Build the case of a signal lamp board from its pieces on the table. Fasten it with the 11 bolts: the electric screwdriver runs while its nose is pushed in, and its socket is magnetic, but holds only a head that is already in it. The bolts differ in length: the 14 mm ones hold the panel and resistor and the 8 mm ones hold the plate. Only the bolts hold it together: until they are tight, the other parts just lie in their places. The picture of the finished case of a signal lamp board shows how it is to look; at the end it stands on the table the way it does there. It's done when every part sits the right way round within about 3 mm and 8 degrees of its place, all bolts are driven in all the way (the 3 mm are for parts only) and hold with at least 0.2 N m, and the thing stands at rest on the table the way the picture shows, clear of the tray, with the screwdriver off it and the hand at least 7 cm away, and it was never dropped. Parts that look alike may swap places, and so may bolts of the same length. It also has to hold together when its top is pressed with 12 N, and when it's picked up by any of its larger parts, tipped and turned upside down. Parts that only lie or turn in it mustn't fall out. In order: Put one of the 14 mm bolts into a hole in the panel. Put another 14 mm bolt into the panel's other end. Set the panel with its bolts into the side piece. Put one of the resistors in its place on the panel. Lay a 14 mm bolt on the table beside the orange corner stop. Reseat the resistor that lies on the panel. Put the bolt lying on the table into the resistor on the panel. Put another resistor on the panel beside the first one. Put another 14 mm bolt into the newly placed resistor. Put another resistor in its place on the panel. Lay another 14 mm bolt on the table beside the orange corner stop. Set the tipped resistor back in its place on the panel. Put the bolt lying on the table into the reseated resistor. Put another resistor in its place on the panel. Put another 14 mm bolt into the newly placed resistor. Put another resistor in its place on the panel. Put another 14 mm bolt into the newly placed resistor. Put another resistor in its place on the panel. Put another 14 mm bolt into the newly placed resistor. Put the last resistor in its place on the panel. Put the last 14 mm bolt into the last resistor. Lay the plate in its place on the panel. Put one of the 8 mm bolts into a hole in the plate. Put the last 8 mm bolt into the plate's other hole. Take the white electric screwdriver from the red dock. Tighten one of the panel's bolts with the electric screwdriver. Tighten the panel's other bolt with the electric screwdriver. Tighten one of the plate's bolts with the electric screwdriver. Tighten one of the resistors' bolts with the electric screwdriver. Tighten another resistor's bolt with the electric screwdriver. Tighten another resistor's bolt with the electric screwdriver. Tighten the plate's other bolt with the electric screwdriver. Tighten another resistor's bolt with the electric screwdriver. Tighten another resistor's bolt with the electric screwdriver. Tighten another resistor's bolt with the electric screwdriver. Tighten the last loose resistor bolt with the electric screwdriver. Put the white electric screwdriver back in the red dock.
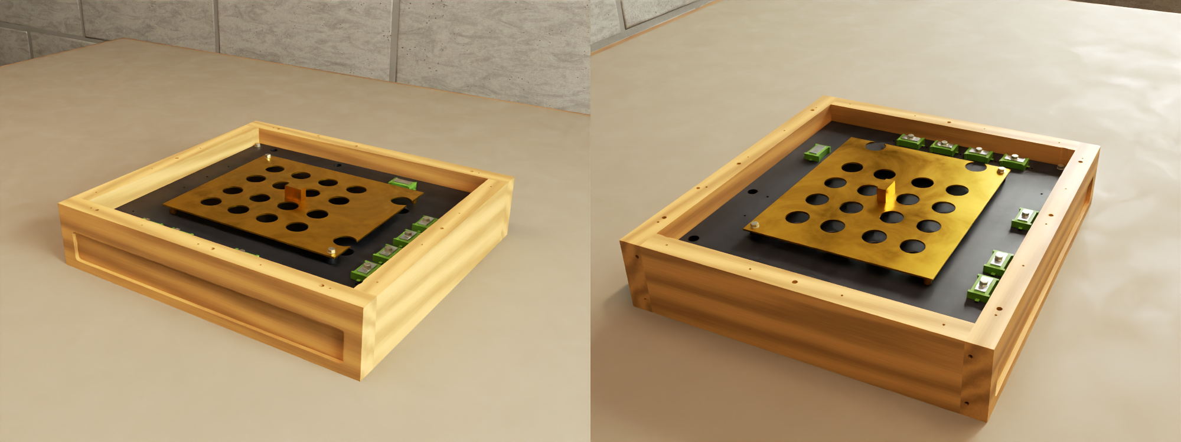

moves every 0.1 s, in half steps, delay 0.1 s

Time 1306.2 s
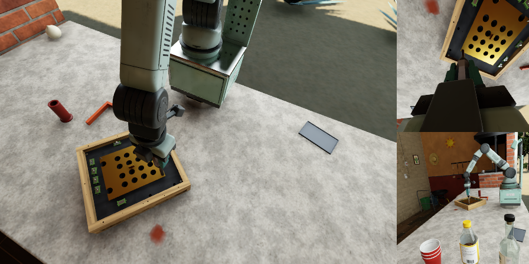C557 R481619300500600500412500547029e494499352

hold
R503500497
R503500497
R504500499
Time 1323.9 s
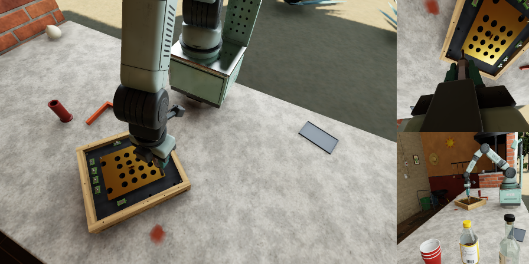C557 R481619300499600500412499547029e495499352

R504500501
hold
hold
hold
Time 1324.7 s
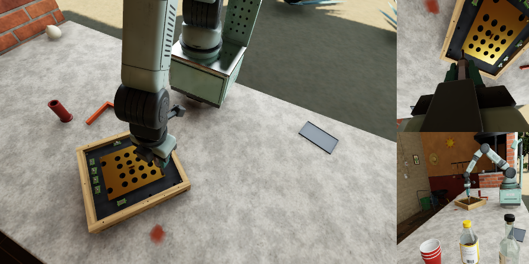C557 R481619300499600500412500547029e495499352

hold
hold
R500498497
R501500499
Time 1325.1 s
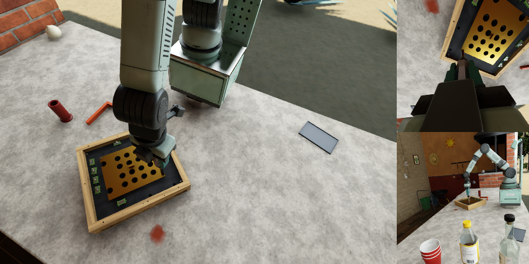C557 R481619300500600500412500547029e494499352

hold
hold
hold
hold
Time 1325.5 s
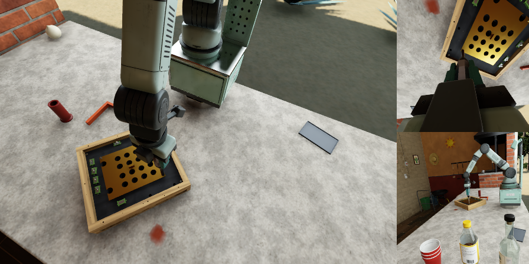C557 R481620300500600500412500547029e494499352

hold
hold
hold
hold
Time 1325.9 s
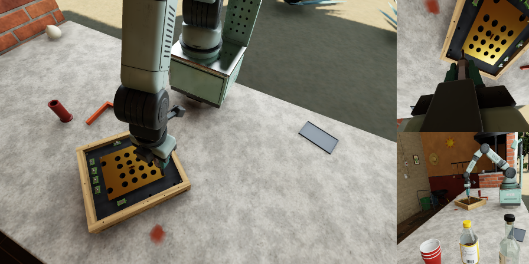C557 R481620300500600500412500547029e494499352

hold
R500500500
hold
R500502500
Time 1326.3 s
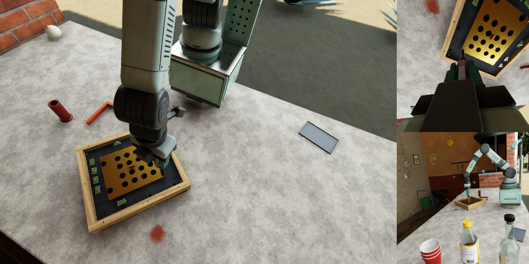C557 R481620300500600500412500547029e494499352

R500506500
R500508500
hold
R501506501
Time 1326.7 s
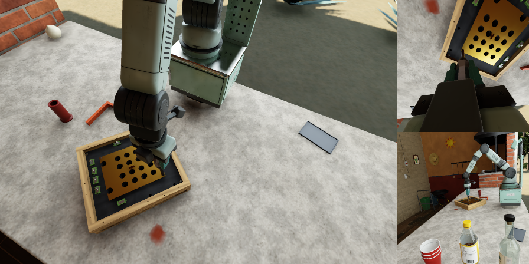C557 R481620300500600500412500547029e494500351

R501508501
hold
hold
hold
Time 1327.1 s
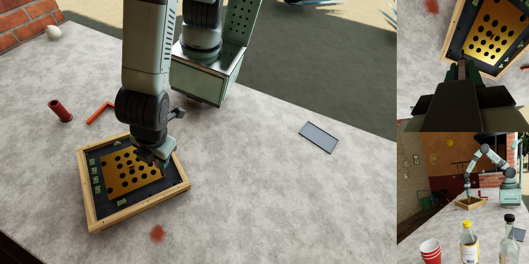C557 R481621300500600500412500547029e494500351

R499508501
hold
hold
hold
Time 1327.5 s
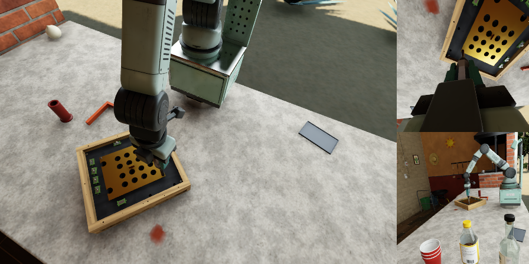C557 R481621300500600500412500547029e494500351

R501508501
hold
hold
hold
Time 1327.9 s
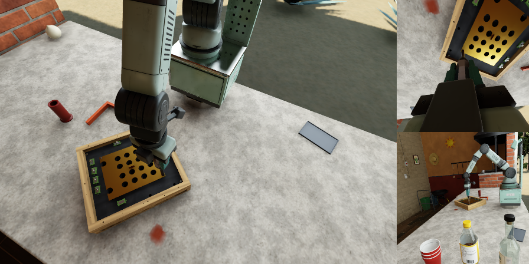C557 R481621300500600500412500547029e494500351

R500508500
hold
hold
R501508501
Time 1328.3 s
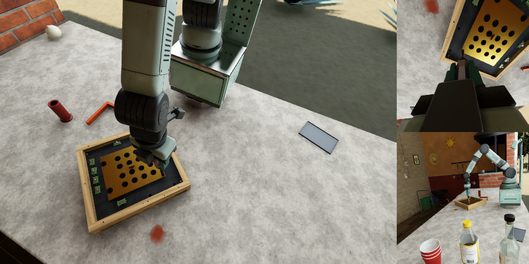C557 R481621300500600500412500547029e494500351

hold
hold
hold
R500508500
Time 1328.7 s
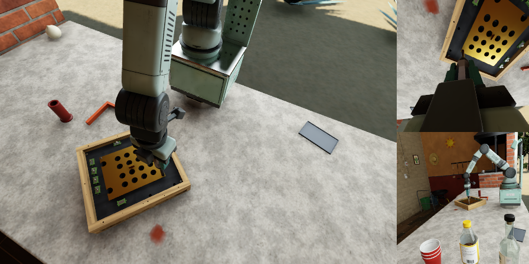C557 R481621300500600500412500547029e494500351

hold
hold
R501508501
hold
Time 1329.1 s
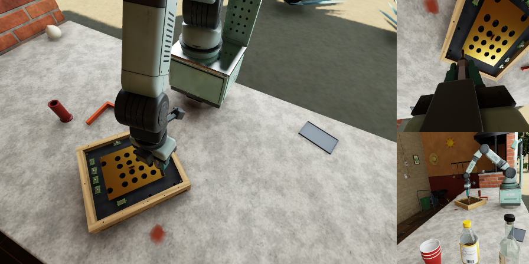C557 R481621300500600500412500547029e494501351

hold
hold
R500508503
R501508501500500500500
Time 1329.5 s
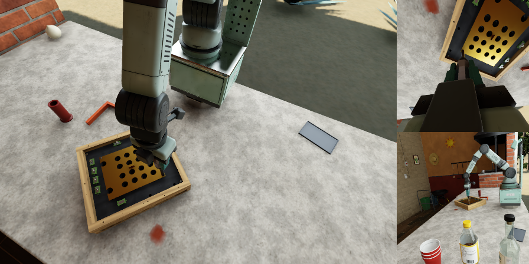C557 R481621300500600500412500547029e494500351

hold
hold
R499510501
hold
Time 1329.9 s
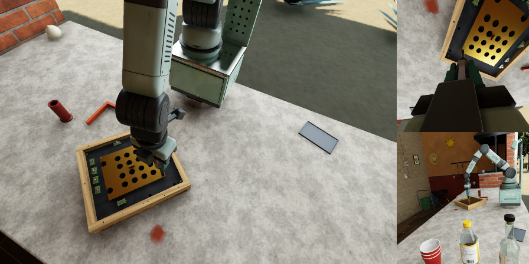C557 R481622300499600500412500547029e494500351

hold
hold
hold
hold
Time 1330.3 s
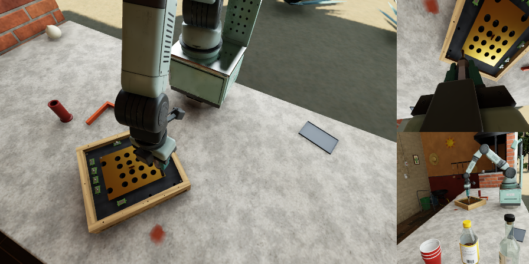C557 R481622300500600500412500547029e494501351

hold
hold
hold
hold
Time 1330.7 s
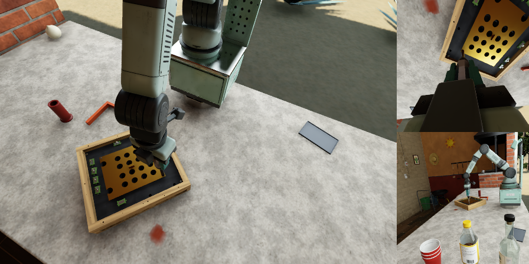C557 R481622300500600500412500547029e494501351

hold
hold
hold
hold
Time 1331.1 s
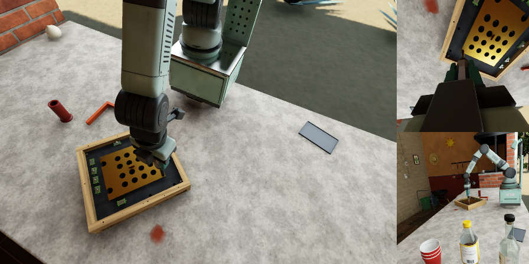C557 R481622300500600500412500547029e494501351

hold
hold
hold
hold
hold
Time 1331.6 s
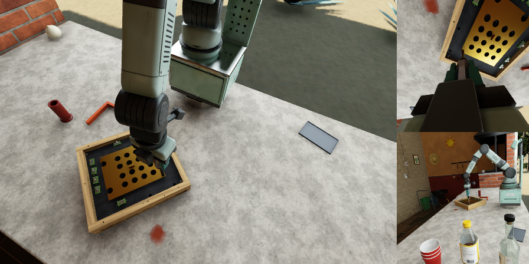C557 R481622300500600500412500547029e494501351

hold
hold
hold
hold
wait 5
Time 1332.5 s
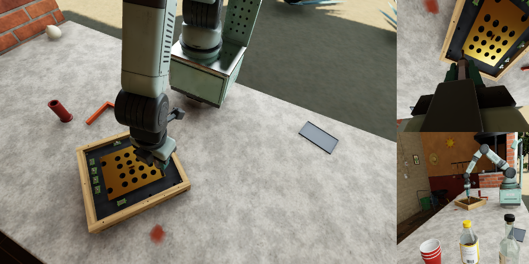C557 R481622300500600500412500547029e494501351

hold
hold
hold
hold
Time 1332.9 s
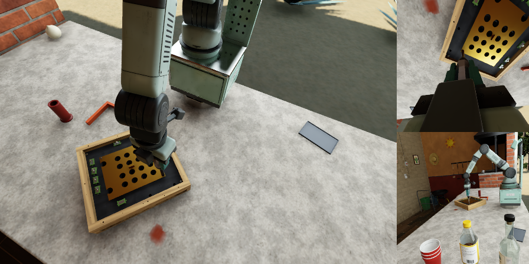C557 R481622300500600500412500547029e494501351

hold
hold
hold
hold
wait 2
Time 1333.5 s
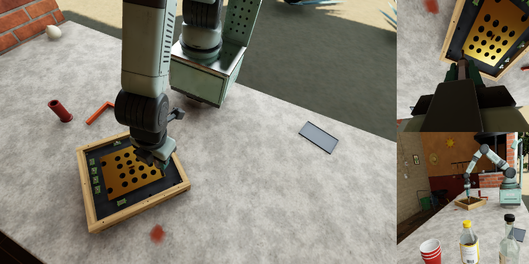C557 R481622300500600500412500547029e494501351

hold
hold
hold
hold
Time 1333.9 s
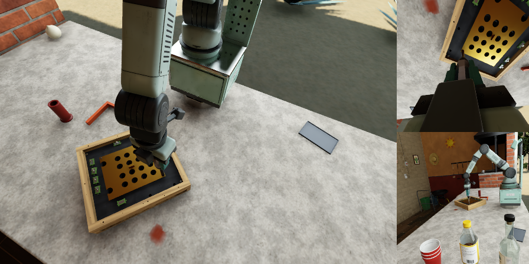C557 R481622300500600500412500547029e494501351

hold
hold
hold
hold
hold
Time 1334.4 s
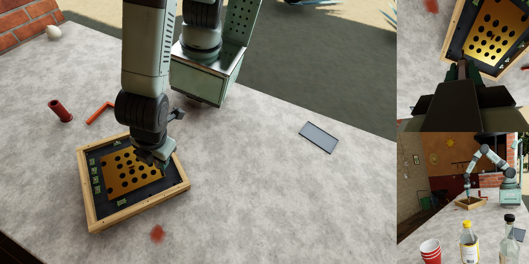C557 R481622300500600500412500547029e494501351

hold
hold
hold
hold
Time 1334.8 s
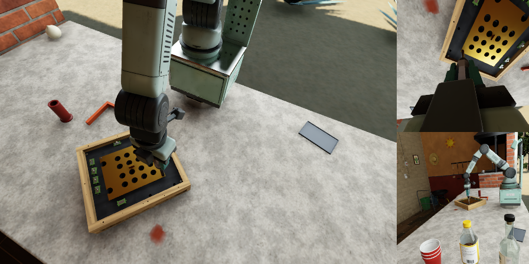C557 R481622300500600500412500547029e494501351

hold
hold
hold
hold
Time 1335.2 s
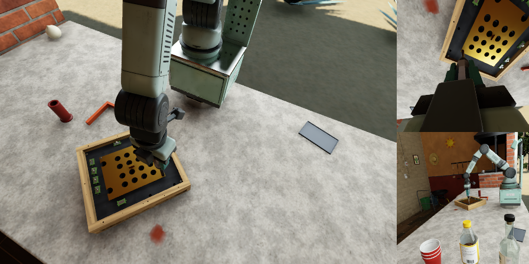C557 R481622300500600500412500547029e494501351

hold
hold
R501504501
R501500501
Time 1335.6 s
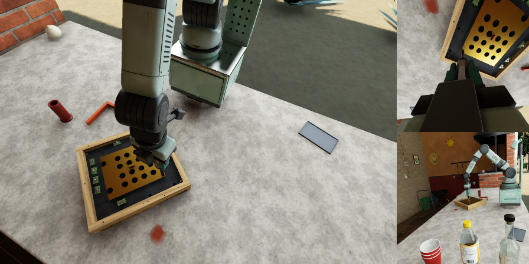C557 R481622300500600500412500547029e494501351

R500494503
R500488503
R499476501
R497456503
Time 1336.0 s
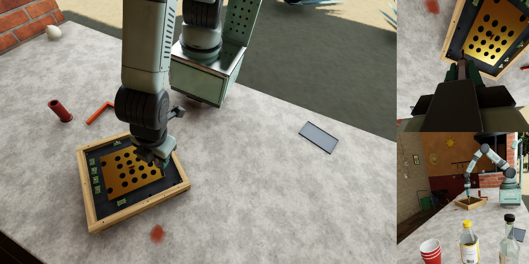C557 R481620300500600500412500547029e494500352

R486446514
R471444536
R457450556
R450464569
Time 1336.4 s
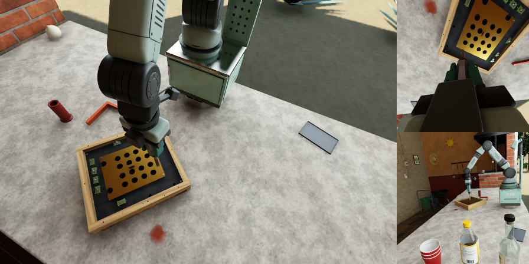C557 R477608306500600500412500547029e494493359

R450478577
R451490586
R455500587
R460506587
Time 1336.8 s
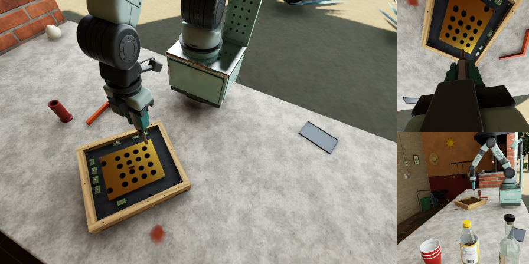C557 R466605323500600500412500547029e491487372

R470514577
R478524563
R487526543
R493524524
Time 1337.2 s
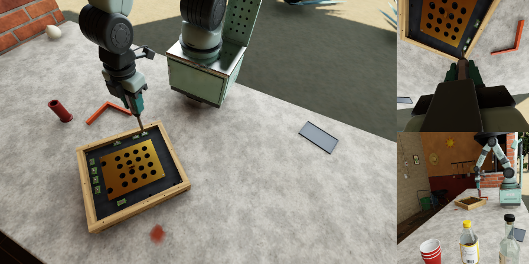C557 R460609339500600500412500547029e488484378

R497516509
R500508503
hold
R500500500
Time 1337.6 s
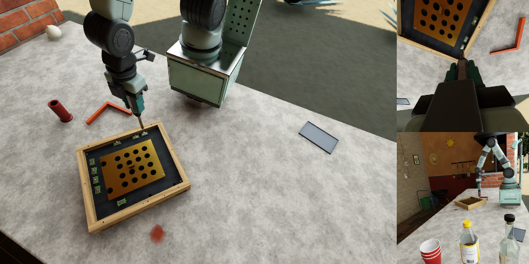C557 R459612341500600500412500547029e486485377

hold
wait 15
R500502500
R500506500
R500508500
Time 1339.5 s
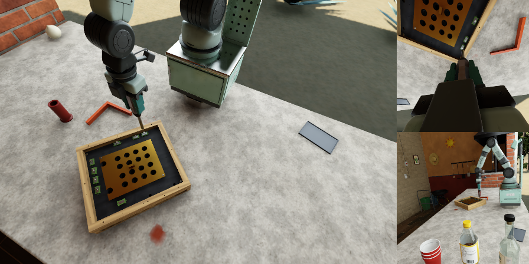C557 R459613341500600500412500547029e485486377

R500508500
R500508500
R499508501
R499508501
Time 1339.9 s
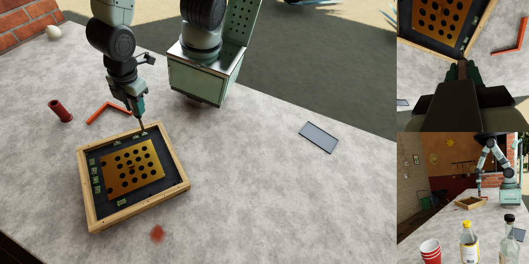C557 R459615341500600500412500547029e484487375

R500508500
R501508499
R501508499
R500506500
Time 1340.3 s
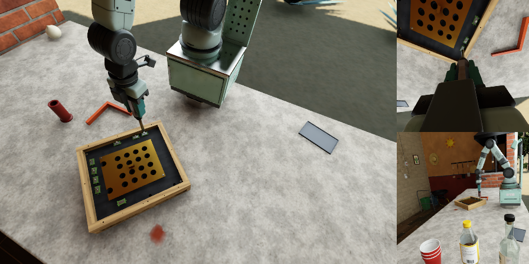C557 R459617341500600500412500547029e483488374

R500504500
R500504500
R500504500
hold
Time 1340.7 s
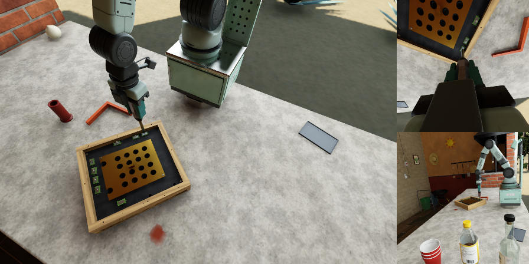C557 R459618341500600500412500547029e483488373

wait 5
R500500500
hold
R500500500
R500500500
R500502500
hold
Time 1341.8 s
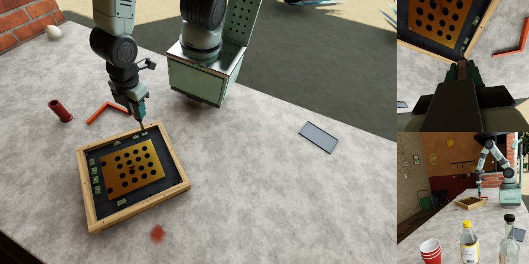C557 R459619341500600500412500547029e482489372

R500500500
R501500499
hold
R501502499
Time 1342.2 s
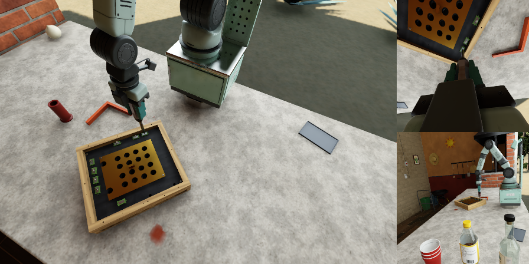C557 R459619341500600500412500547029e482489372

hold
hold
hold
R500500503
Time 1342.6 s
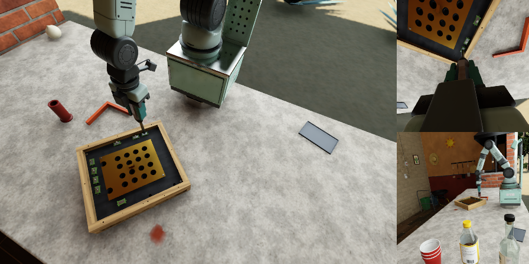C557 R459620340500600500412500547029e482489372

hold
R499500501
R497502500
hold
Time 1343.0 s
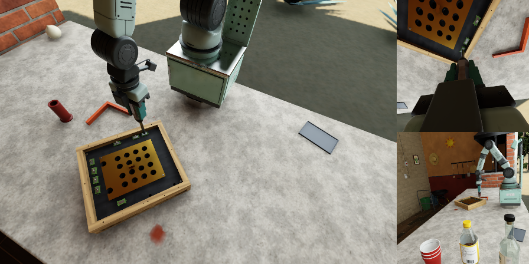C557 R459620341500600500411500547029e482489372

R499500499
hold
R500500500
hold
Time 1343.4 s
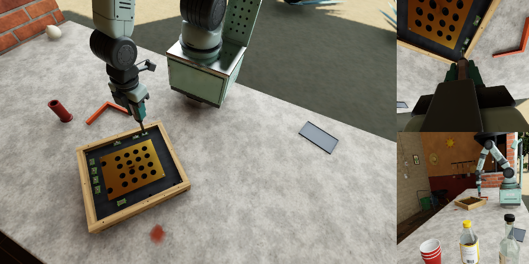C557 R459620340500600500412500547029e481489372

hold
hold
hold
hold
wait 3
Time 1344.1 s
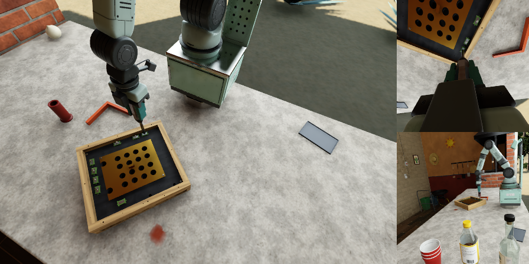C557 R459620341500600500412500547029e481489372

hold
R500502500
R500504500
R500506500
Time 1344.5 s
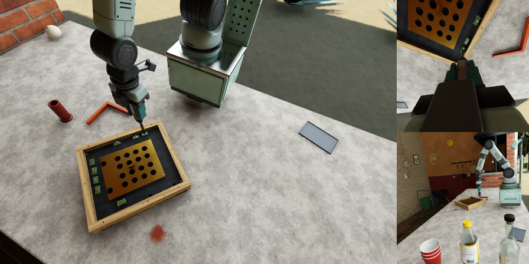C557 R459620340500600500412500547029e482489372

R500506500
R500506500
hold
R500506500
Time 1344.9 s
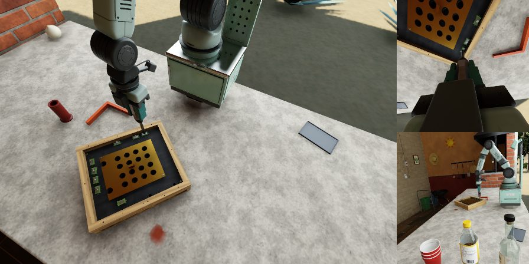C557 R459620340500600500412500547029e481490371

hold
R500506500
R500508500
hold
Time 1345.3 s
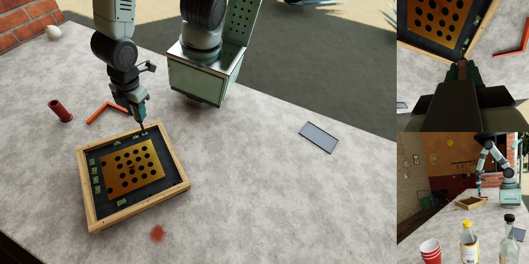C557 R459621340500600500412500547029e481490371

hold
hold
hold
R500508500
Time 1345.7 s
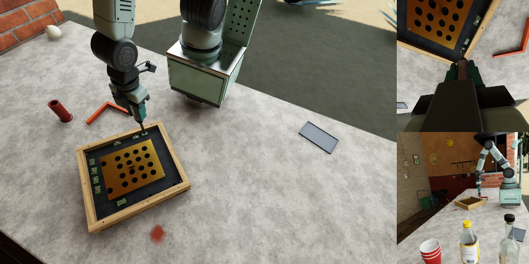C557 R459621340500600500412500547029e481490371

hold
hold
hold
hold
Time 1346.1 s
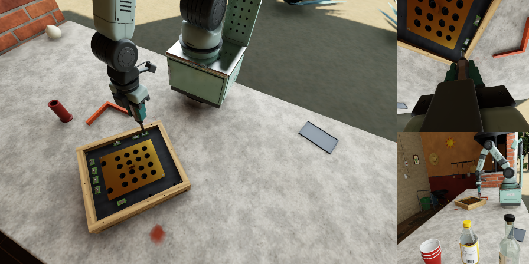C557 R459621340500600500412500547029e481490371

hold
R500508500
hold
hold
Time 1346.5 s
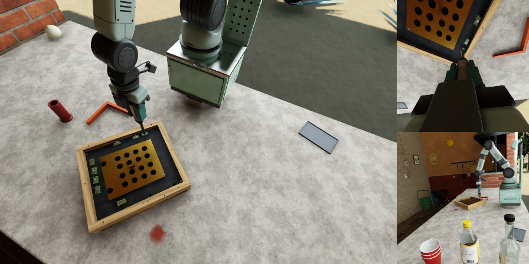C557 R459621340500600500412500547029e481490371

hold
hold
R500508500
hold
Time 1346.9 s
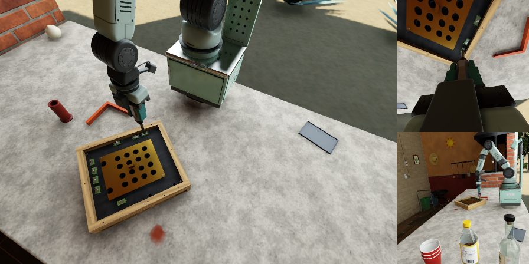C557 R459621340500600500412500547029e481490370

hold
hold
hold
hold
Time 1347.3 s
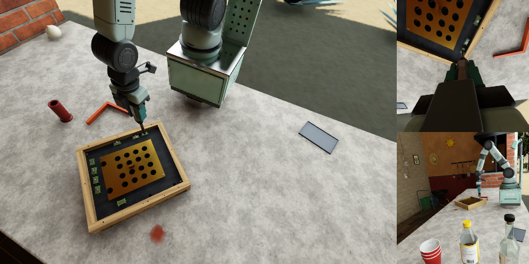C557 R459622340500600500412500547029e481490370

R500508500
hold
hold
hold
